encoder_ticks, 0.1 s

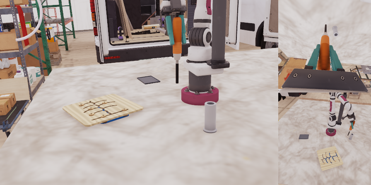R joints -40 -15 122 1 71 -81, 171 242 314, -1 40 -92, -100 -5 -1, 31. Camera 439 1155 443, -13 -94 -31, -99 15 -6
1591,1872,3433,2063,2852,1127,31

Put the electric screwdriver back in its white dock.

1471,1872,3437,2062,2804,1252,0
